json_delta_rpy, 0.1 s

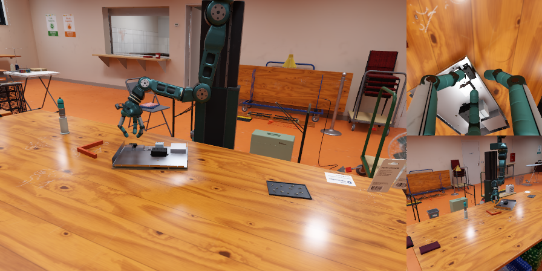R 198 -356 78, -1 0 -100, -69 73 1, 44, tips 0 -30 152, 26 15 153, -26 15 152. Base. Camera 1263 180 494, -93 -17 -34, -19 98 5

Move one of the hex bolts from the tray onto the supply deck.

{"arm": {"position": {"x": 0.8, "y": -0.4, "z": 1.0}, "rotation": {"roll": 0.2, "pitch": 0.4, "yaw": 2.0}}}
